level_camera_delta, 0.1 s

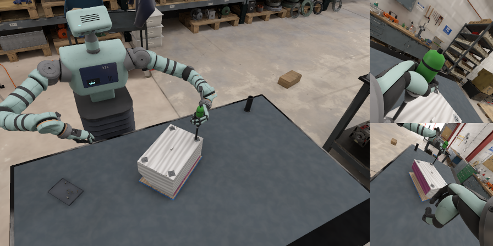R -394 856 748, 0 98 20, 100 -1 7, 5, tips 15 27 91, 15 51 92, 6 37 62. L 80 825 882, -80 20 -56, -58 -6 81, 0, tips 12 -35 103, 17 -39 103, 4 -37 101. Base. Camera 1151, 4 69 72, 100 -5 0

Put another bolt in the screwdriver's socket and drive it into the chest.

R500500500500500500499t500500500i500500500m500500500 L499501500500500500500t508480491i498519489m500501499 B500500500
